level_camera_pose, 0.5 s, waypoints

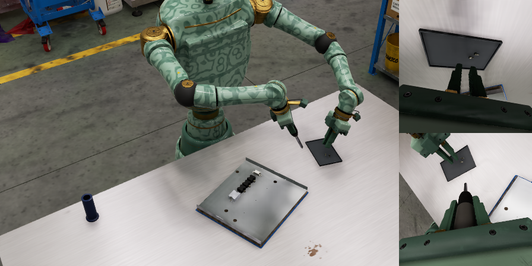R 276 1173 1416, 38 90 22, 4 22 -97, 29. L 437 1327 1489, -38 90 -22, 21 -14 -97, 15. Base. Camera 1380, -4 64 77, 100 5 0
R569793604538590522504522403029 L609832622462590478521486403015 B500500500

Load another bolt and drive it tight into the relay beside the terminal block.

R542792592514599508501508400000 L609833618497600498470498405015
